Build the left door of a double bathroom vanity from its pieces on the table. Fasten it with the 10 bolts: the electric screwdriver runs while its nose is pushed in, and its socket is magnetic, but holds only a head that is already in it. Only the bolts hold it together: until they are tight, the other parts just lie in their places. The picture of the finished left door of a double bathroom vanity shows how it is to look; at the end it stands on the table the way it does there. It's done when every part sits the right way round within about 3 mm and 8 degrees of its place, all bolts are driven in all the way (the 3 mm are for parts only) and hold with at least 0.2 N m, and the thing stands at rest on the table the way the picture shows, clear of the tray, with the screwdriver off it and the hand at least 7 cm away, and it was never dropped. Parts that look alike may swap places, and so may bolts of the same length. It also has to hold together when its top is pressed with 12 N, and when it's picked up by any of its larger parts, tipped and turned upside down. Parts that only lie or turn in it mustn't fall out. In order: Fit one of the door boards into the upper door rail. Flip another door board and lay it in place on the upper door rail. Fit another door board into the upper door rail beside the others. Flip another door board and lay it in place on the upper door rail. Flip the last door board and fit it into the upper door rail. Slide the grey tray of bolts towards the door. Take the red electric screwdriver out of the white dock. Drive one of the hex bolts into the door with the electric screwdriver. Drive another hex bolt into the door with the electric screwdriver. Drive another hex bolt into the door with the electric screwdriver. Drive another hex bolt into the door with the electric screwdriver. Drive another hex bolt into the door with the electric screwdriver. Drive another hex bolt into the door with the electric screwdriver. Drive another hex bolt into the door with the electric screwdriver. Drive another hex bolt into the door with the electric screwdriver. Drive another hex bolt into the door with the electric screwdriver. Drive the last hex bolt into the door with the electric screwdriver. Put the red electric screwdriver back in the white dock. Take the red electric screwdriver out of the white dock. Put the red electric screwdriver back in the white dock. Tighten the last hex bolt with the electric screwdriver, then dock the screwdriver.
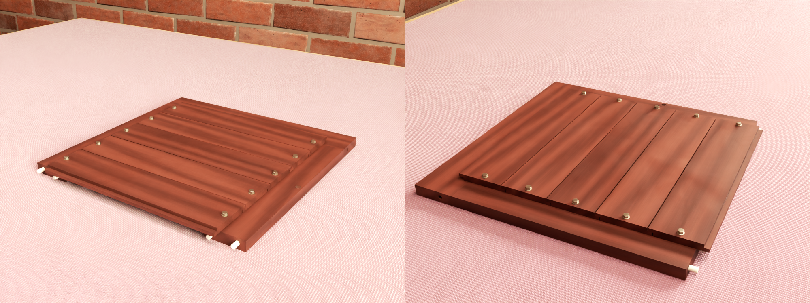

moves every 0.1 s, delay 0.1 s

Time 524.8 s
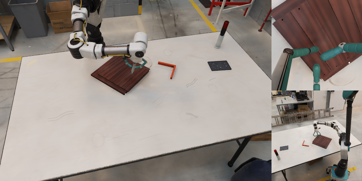C549 R494738502482597515519489598008t500500700i513508646m486508646e418677496

B519542456
B522547451
B524552446
B527556441
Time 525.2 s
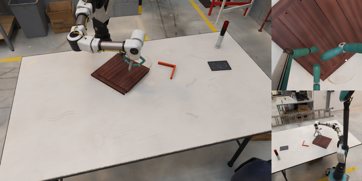C549 R491737506484597516530489595008t500500700i513508646m486508646e415677506

B529561437
B530565434
B531567431
B532568430
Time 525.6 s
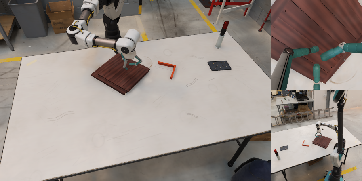C549 R485738511488597519547489588008t500500700i513508646m486508646e411677525

B533568429
B533568429
B533567429
B532566431
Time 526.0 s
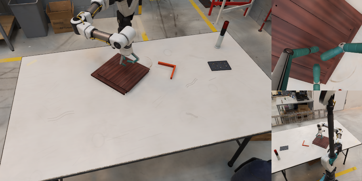C549 R482737518492597521564489576008t500500700i513508646m486508646e411677547

B530564434
B529562437
B527558441
B525553445
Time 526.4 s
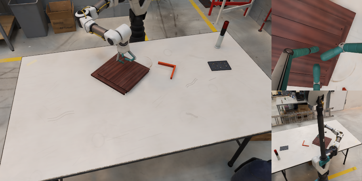C549 R479737526496597522577489563008t500500700i513508646m486508646e415677567

B521548451
B519542456
B516536462
B514530469
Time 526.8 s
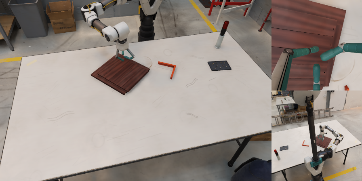C549 R478737532499597523585489551008t500500700i513508646m486508646e422677585

B510524477
B507517484
R502498502 B503509491
hold
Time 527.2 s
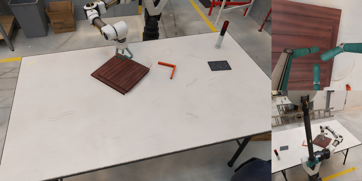C549 R479737534500597523588489547008t500500700i513508646m486508646e425677589

hold
hold
hold
hold
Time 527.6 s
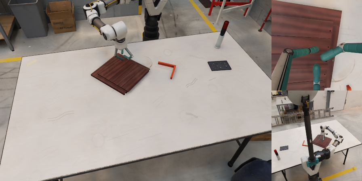C549 R477738534501597523588488546008t500500700i513508646m486508646e425677590

hold
hold
hold
hold
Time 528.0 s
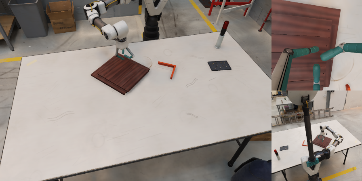C549 R479737534500597523588489547008t500500700i513508646m486508646e426677590

hold
hold
hold
hold
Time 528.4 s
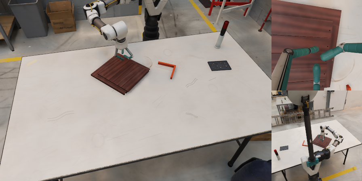C549 R478738534500597523588489546008t500500700i513508646m486508646e425677590

hold
hold
hold
R500499501
